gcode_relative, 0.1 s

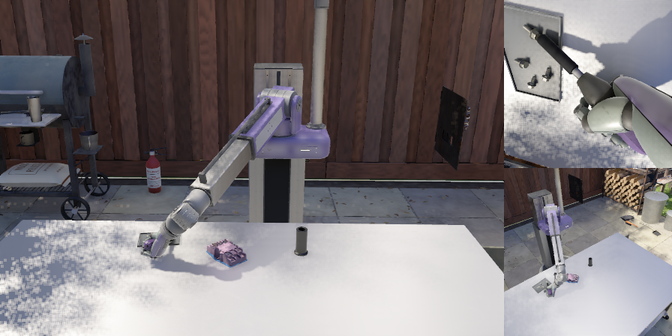R 649 -474 47, -34 -93 -13, 12 10 -99, 0, tips 36 65 102, 19 31 76, 6 29 74, -8 25 70, -21 27 71. Base. Camera 2134 -53 877, -94 -3 -35, -3 100 0

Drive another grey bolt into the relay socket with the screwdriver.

G4 P0
